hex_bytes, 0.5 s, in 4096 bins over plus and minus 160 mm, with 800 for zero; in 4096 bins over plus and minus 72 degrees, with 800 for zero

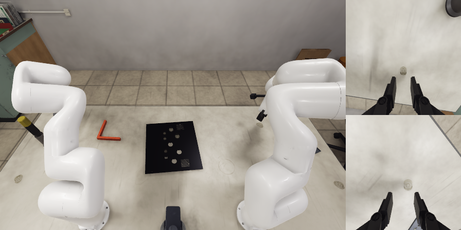R 510 710 623, 0 100 -1, 74 0 67, 43. L -626 738 662, 0 100 0, -98 0 -22, 29. Camera 806, 0 75 66, 100 0 0

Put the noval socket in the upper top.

7948789508057FF7D590E7FF7FE800800800800AD4
